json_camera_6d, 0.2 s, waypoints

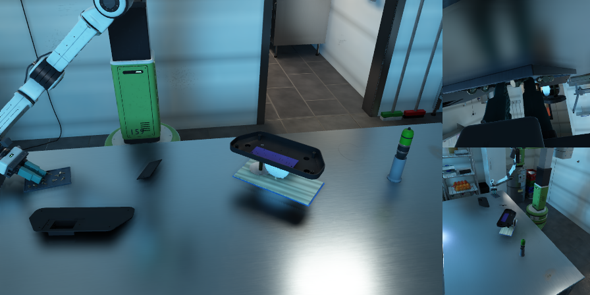R -610 97 1345, 84 51 19, 15 -54 83, 19. Base. Camera 844, 0 -84 -55
{"arm": {"position": [-0.610, 0.097, 1.345], "rotation": [-0.521, 0.669, 0.530, 0.145, -0.543, 0.827], "gripper": 0.019}, "base": [0.000, 0.000, 0.000]}

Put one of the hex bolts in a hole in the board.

{"arm": {"position": [-0.610, 0.099, 1.346], "rotation": [-0.529, 0.665, 0.527, 0.145, -0.541, 0.828], "gripper": 0.015}, "base": [0.000, 0.000, 0.000]}
